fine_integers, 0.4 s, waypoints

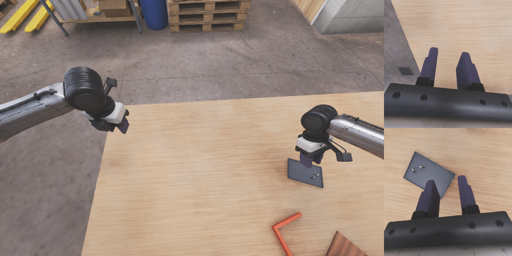R 392 -428 164, -55 -22 -81, -39 92 1, 32. L 451 250 278, 0 1 -100, -12 -99 -1, 32. Base. Head 2 62. Camera 224 2 709, 47 2 -88, 3 -100 0
39171,-42776,16406,5007,-24648,1504,3183,45054,25050,27784,-31293,1903,-32,3218,0,0,0,348,10834

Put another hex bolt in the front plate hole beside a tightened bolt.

38355,-44981,14981,-924,-24143,-492,3183,45098,25052,27878,-31291,1903,-47,3218,-5,2,-1,323,10820
